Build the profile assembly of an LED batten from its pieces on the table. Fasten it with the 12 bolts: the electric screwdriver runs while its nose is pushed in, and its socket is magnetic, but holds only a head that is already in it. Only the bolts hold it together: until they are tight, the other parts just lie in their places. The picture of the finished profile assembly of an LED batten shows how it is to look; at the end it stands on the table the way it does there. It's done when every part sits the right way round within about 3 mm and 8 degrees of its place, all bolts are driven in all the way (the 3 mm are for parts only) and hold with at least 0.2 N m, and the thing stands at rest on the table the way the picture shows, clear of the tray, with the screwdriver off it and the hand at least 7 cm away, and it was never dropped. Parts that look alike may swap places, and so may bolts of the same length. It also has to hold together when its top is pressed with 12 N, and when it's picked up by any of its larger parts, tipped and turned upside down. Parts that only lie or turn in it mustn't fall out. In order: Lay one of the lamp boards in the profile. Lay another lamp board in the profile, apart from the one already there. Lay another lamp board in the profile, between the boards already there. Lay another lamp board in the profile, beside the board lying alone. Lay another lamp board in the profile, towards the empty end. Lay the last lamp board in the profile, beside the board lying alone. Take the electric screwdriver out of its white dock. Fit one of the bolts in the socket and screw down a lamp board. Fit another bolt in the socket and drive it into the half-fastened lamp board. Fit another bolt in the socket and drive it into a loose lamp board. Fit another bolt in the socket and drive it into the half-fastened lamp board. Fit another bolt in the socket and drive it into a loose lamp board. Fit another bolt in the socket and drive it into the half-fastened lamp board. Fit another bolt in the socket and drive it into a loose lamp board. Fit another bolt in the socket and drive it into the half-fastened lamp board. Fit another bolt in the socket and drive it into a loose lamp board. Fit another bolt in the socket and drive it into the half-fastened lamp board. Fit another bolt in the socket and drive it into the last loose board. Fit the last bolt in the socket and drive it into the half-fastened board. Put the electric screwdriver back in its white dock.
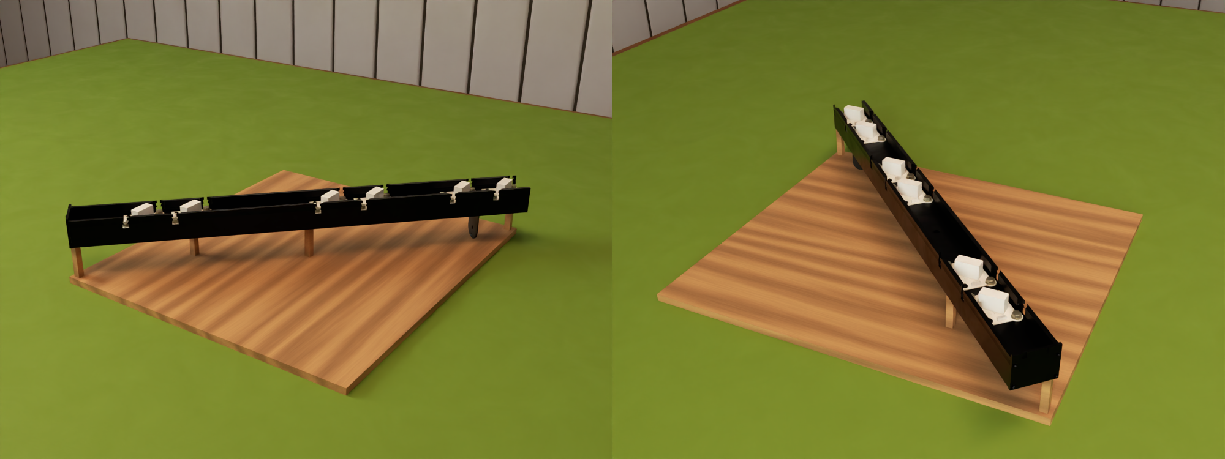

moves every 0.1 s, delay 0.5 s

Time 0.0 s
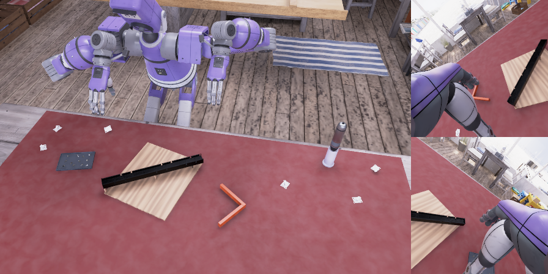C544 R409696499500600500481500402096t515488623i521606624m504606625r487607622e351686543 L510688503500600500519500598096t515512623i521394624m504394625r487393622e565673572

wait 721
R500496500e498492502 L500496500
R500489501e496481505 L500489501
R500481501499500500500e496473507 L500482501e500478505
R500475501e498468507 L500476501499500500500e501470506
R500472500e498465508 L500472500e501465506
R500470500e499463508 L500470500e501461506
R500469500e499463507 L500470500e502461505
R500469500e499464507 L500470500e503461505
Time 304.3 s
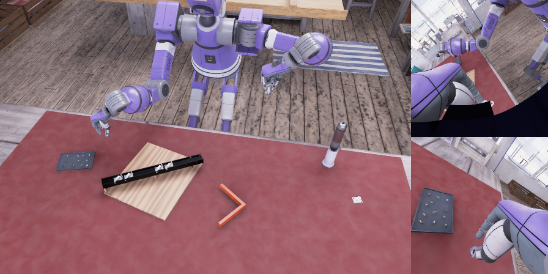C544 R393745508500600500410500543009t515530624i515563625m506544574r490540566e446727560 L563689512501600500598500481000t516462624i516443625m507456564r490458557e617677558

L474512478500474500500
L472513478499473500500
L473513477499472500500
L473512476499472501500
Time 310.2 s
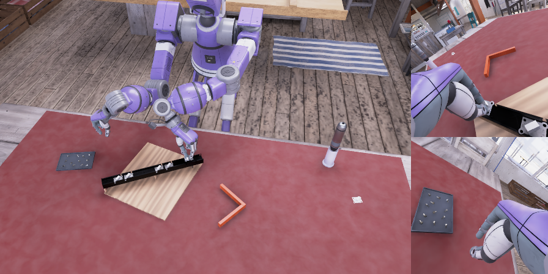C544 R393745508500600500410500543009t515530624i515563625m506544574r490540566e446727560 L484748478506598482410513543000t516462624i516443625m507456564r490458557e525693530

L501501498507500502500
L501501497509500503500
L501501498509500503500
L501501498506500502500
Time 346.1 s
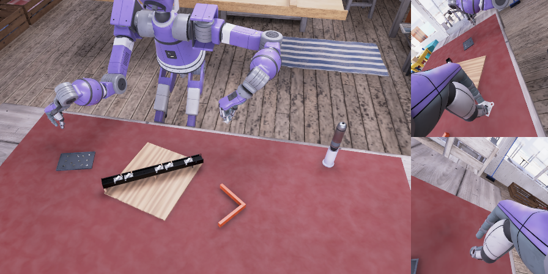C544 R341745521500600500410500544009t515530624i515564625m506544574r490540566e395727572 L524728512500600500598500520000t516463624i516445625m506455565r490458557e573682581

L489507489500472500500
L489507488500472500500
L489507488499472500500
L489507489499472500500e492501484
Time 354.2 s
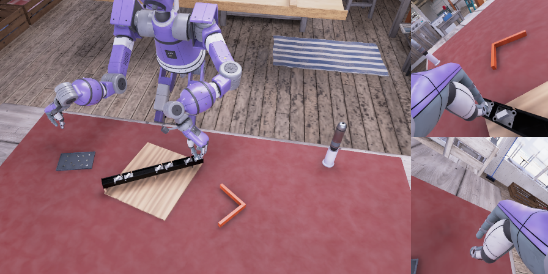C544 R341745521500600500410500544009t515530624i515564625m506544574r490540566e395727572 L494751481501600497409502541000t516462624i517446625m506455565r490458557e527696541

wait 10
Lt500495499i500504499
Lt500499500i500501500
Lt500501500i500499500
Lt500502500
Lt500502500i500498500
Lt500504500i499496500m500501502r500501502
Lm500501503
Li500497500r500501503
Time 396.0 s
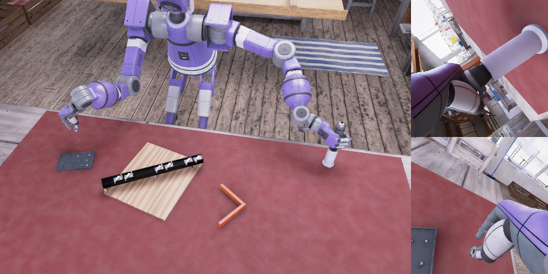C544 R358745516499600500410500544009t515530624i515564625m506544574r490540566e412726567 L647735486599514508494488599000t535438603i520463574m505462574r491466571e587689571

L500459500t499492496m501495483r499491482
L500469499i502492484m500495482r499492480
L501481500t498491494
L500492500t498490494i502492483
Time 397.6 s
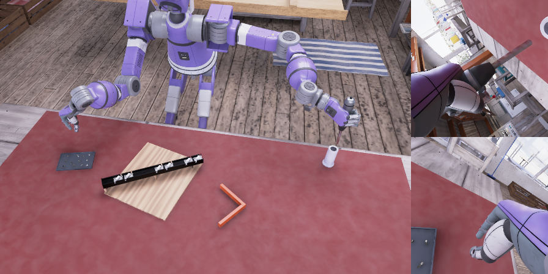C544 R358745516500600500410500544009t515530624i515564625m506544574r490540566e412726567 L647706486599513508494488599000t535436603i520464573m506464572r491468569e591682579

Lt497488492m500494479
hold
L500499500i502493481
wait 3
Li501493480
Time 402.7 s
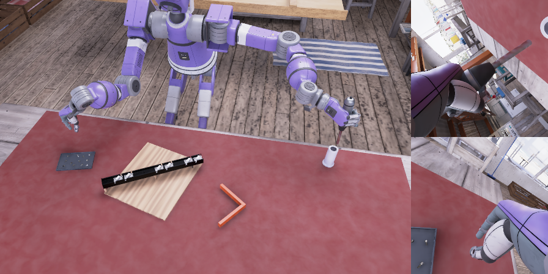C544 R358745516500600500410500544009t515530624i515564625m506544574r490540566e412726567 L647706486599513508494488599000t536436602i520465572m506465572r491469568e591682579

Lt498490494
hold
Lr499490478
Li501492480
hold
hold
hold
hold
Lm500494479
hold
hold
hold
hold
hold
hold
hold
Lr500490478
Li501492481
hold
hold
hold
hold
hold
Lr499490478
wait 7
Li502492481m500494480
hold
B502497500
B505493500
L498498500500500501500 B508488500
B510484500
B513480500
Li501492481 B515477500
B517474500
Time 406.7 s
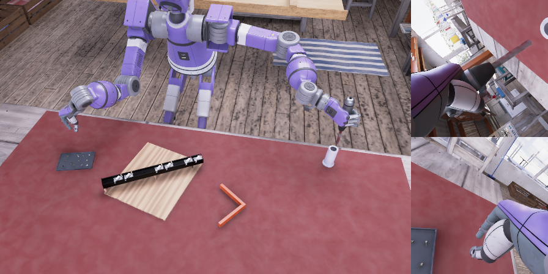C544 R357745516499600500410499544009t515530624i515564625m506544574r490540566e412726567 L647706486599514508494488599000t536437603i520465572m505465572r491469568e591682578

B519471499
B521468499
B523466500
B524464500
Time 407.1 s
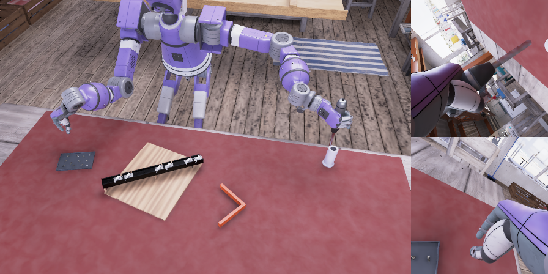C544 R349745512499600500410500544009t515530624i515564625m506544574r490540566e404726564 L638706482599514508494488599000t536437603i520465572m505465572r491469568e583682576

B524463500
L499499500 B524463500
B525463500
B524464500
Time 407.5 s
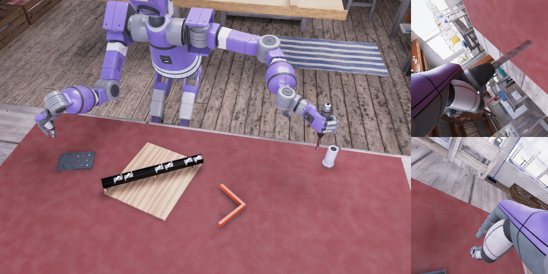C544 R333745507500600500410500544009t515530624i515564625m506544574r490540566e390726559 L623706476599514507494488599000t536436603i519465572m505465572r491469568e569682570

B523465499
B522466499
Lr498490478 B521469500
B519471500
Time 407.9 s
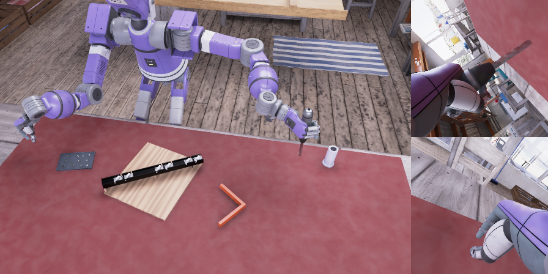C544 R315745499500600500410500544009t515530624i515564625m506544574r490540566e372726551 L604706469599514507494488599000t536436603i519465572m505465572r491469568e551682563

B517474500
B515477500
Lr499490478 B513481500
B510485500
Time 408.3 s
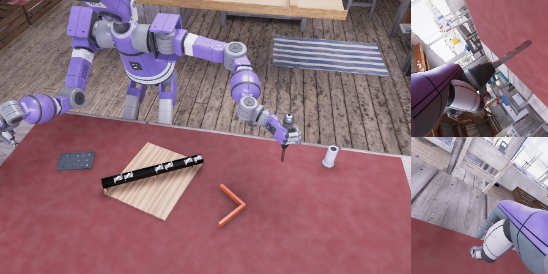C544 R297745493500600500410500544009t515530624i515564625m506544574r490540566e354726545 L586706462599514507494488599000t536436603i519465572m505465572r491469568e533682556

B507489500
B504493500
hold
hold
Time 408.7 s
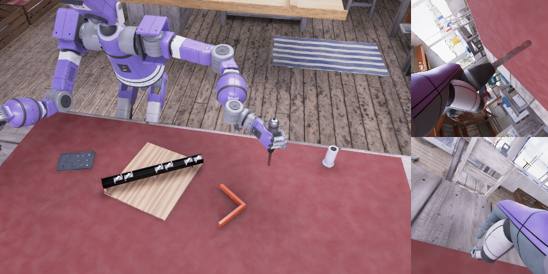C544 R285745488500600500410500544009t515530624i515564625m506544574r490540566e341726540 L574706457599514507494488599000t536436603i519465572m505465572r491469568e520682551

hold
hold
Lr500490478
hold
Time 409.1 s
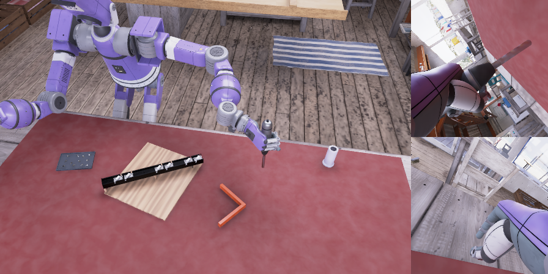C544 R280745486500600500410500544009t515530624i515564625m506544574r490540566e335726537 L569706455599514507494488599000t536436603i519465572m505465572r491469568e514682548

hold
Li502492482
hold
hold
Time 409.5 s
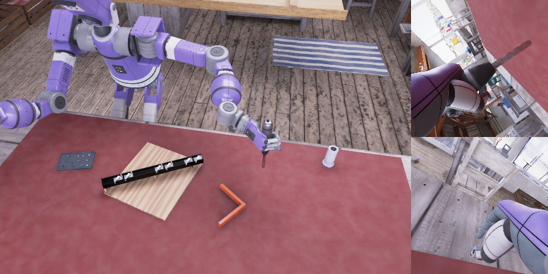C544 R280745486499600500410500544009t515530624i515564625m506544574r490540566e335726537 L570706455599514507494488599000t536436603i519465572m505465572r491469568e514682548

hold
hold
hold
Lr499490478
hold
hold
hold
hold
hold
hold
Li501492482
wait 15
Lr498490478
hold
hold
hold
hold
Lr499490478
hold
hold
Li502492482
hold
hold
Lr500489478
hold
hold
hold
hold
hold
hold
hold
Li501492482r499490478
hold
hold
hold
hold
hold
hold
hold
hold
hold
hold
hold
hold
Lr498490478
hold
hold
hold
hold
Lr499489478
hold
hold
Li502492482
hold
hold
Lr499489478
hold
hold
hold
hold
hold
Lm500493481
Lr500489478
hold
hold
hold
hold
hold
hold
Lr499490478
hold
Li501492482
hold
hold
hold
hold
hold
hold
hold
Lr499490478
hold
hold
hold
hold
hold
hold
hold
hold
hold
Lm500494480
hold
Li502492483
hold
hold
hold
hold
hold
hold
hold
hold
hold
hold
Li501492482
hold
hold
hold
hold
hold
hold
hold
Rt500498501i500504501
Rt500488502i499515502
Rt500473502i499530501 Lr498490478
Rt500465499i500535498
Rt500471496i501526496
hold
hold
Lr499489478
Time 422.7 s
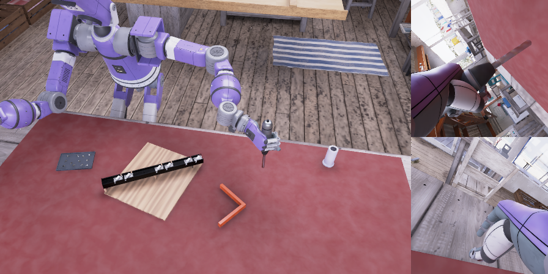C544 R280745486500600500410500544021t515522626i515574627m506544574r490540566e335726537 L570706455599514507494488599000t536436603i519465572m505465572r491469568e514682548

Rt500499500
hold
hold
Lr499489478
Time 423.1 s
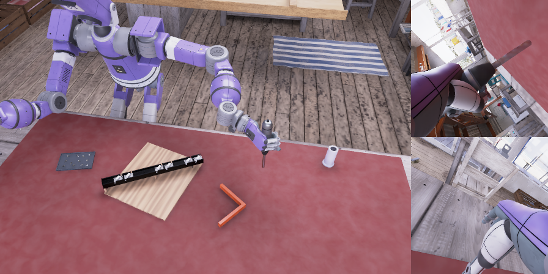C544 R280745486500600500410500544070t515490623i515606624m506544574r490540566e335726537 L570706455599514507494488599000t536436603i519465572m505465572r490469568e514682548

hold
Li502492482
hold
hold
hold
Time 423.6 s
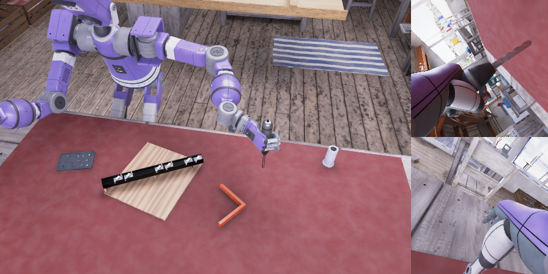C544 R280745486500600500410500544072t515488623i515606624m506544574r490540566e335726537 L570706455599514507494488599000t536436603i520465572m505465572r491469568e514682548

hold
Lr500489478
hold
hold
hold
hold
Lm500493481
Lr499489478
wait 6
Li501492482
hold
hold
hold
Lr498490478
hold
hold
hold
hold
Lr499489478
hold
hold
L499499500i502492482
L493499501500502501500
L484498502500506501500
L471498504500510501500r499489478
L460499505500514501500
L454500506500516501500
L452501506500517501500
L452500505500517501500
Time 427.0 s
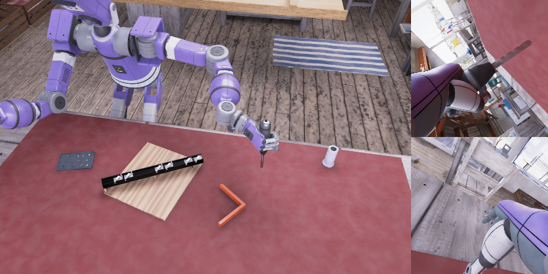C544 R280745486500600500410500544072t515488623i515606624m506544574r490540566e335726537 L567706455599514505497488599000t536436603i520465572m505465572r491469568e514682549

L452499505500517501500
L451499505501518501500r500489478
L451499504501518502500e502500514
L450499503501518502500
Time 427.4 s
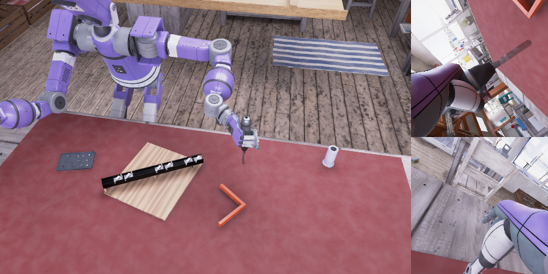C544 R280745486500600500410500544072t515488623i515606624m506544574r490540566e335726537 L549706457597514483519488597000t536436603i520465572m505465572r491469568e518680559

L451498503500518501500
L450498503500518501500
L451498504501518501500m500493480
L451499504501518501500r499489478
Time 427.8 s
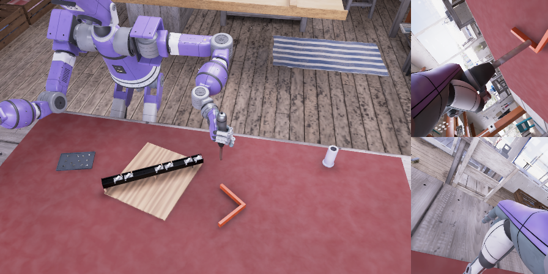C544 R280745486500600500410500544072t515488623i515606624m506544574r490540566e335726537 L527706458589515457544487589000t536436603i520465572m505465572r491469568e519678567

L454499503501517501500
L453499503501518501500
L451498505501518500500e500503496
L451498504501518500500
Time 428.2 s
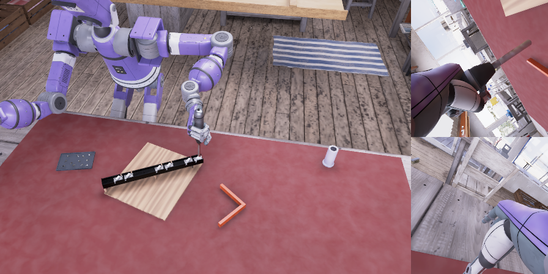C544 R280745486500600500410500544072t515488623i515606624m506544574r490540566e335727537 L505706459575515435567487574000t536436603i520465572m505465572r491469567e520678571

L454498502501518501500
L452498502501519501500
L453498503501518500500i501492482
L453498503501518500500
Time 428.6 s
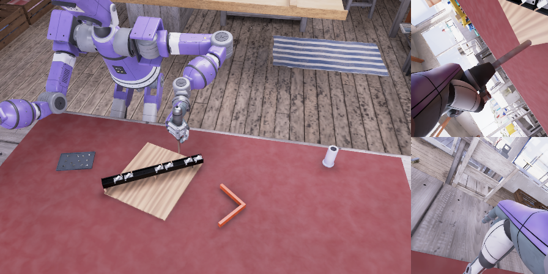C544 R280745486499600500410500544072t515488623i515606624m506544574r490540566e335727537 L483705460555516418584487553000t536436603i520465572m505465572r491470567e520677571

L453499503501518501500
L453499503501518501500
L453499503501518500500
L453499503501518500500e491504473
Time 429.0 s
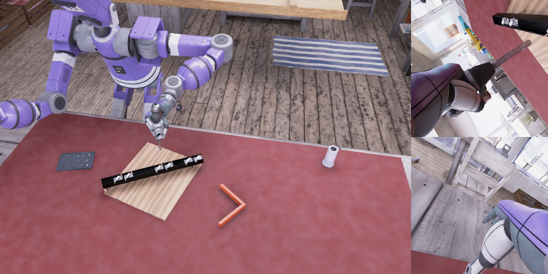C544 R280745486499600500410500544072t515488623i515606624m506544574r490540566e335726537 L461704460530516406595486528000t536436603i520465572m505465571r491470567e519678566

L452499504501518500500
L454500504501517500500
L456500503501516500500m500493481
L467498502501512500500i502492482r498489479
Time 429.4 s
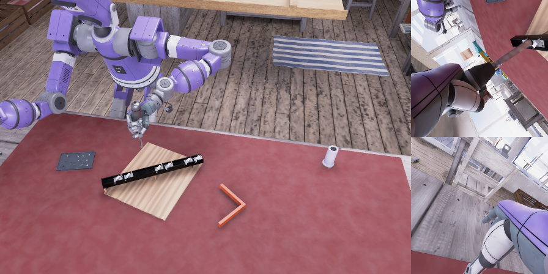C544 R280745486499600500410500544072t515488623i515606624m506544574r490540566e335726537 L439704461504516401599487502000t536436603i519465572m505465571r491470567e517680558

L480499501501508499500
L490500501e495491491
Lr499489479
L499500501501501500500
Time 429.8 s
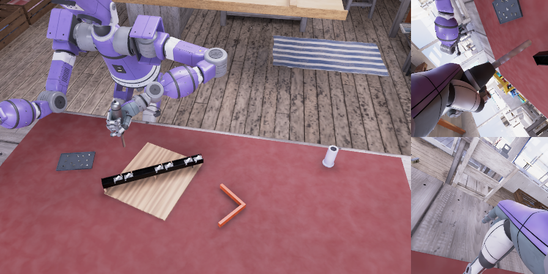C544 R280745486500600500410500544072t515488623i515606624m506544574r490540566e335726538 L417704463478517404596486476000t536436603i519465572m505465571r491470567e512683545

hold
L500500500501500499500
hold
hold
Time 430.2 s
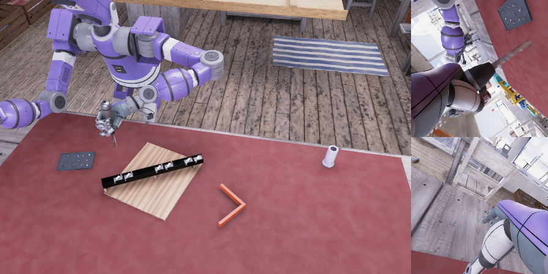C544 R280745486499600500410500544072t515488623i515606624m506544574r490540566e335726538 L409703463469517406593486467000t536436603i520465572m505465571r491470567e509681538

hold
R500497500
R500490500
R500480500
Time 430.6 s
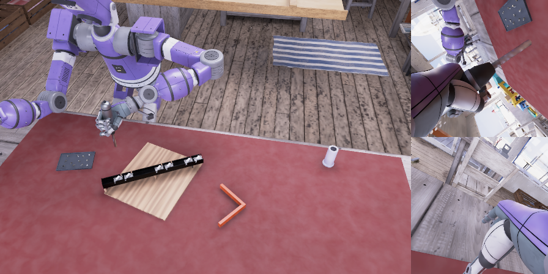C544 R280745486500600500410500544072t515488623i515606624m506544574r490540566e335726537 L409703463468517407593485466000t536436603i520465572m505465571r491470567e509680538

R500470500e500488490
R500468500e505485487
R500475500
R500484500e503490494
L499500501
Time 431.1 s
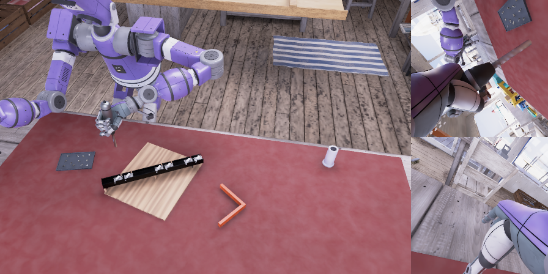C544 R280742486500600500410500544072t515488623i515606624m506544574r490540566e335725537 L409703463468517407593485466000t536436603i520465572m505465571r491470567e509680538

R500499500 Lr500489479
hold
hold
hold
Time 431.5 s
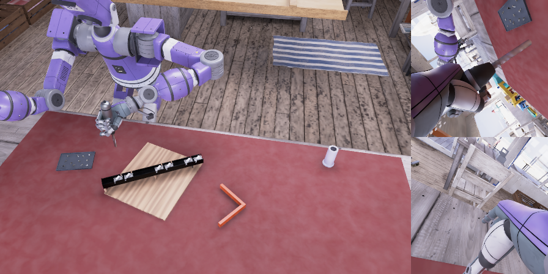C544 R280730486500600500410500544072t515488623i515606624m506544574r490540566e335719533 L409703463468517407593485466000t536436603i520465572m505465571r491470567e509680538

R500499498499498500500
R501497495498495500500
R504494490496491500500e497502501 Lr499489479
R506490484495486500500e493503503
R509487480494481500500e492502503
R514484476492476501500e492503504
